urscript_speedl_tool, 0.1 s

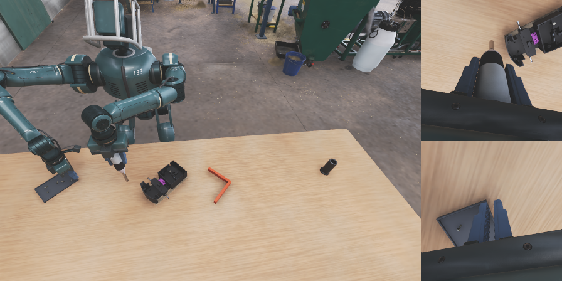R -558 813 466, 13 99 -1, 69 -10 -71, 8. L -299 617 420, 0 100 0, 99 0 15, 37. Base. Camera 863, 5 75 65, 100 -6 0

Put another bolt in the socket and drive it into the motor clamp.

speedl(in_tool([-0.083, -0.063, 0.002, 0.28, -0.18, -0.27]), a=5) # right
rq_move(234) # right
speedl(in_tool([0.000, 0.000, 0.000, 0.00, 0.00, 0.00]), a=5) # left
rq_move(255) # left
set_base([0.000, 0.000, 0.00])
